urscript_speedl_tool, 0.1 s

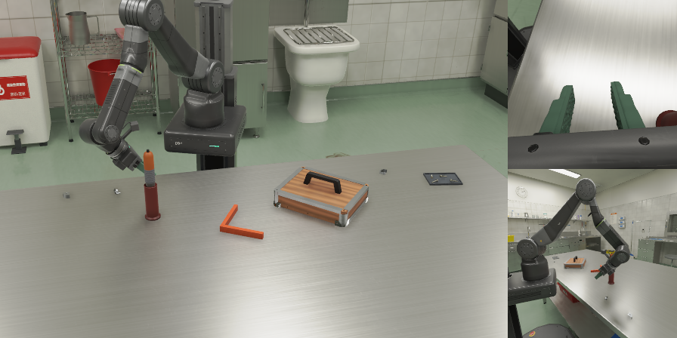R -319 911 1697, 61 74 29, 46 -3 -89, 38. Base. Camera 1005, 1 47 88, 100 -1 0

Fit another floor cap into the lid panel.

speedl(in_tool([-0.166, -0.128, -0.081, 0.05, 0.16, -0.14]), a=5)
rq_move(166)
set_base([0.000, 0.000, 0.00])
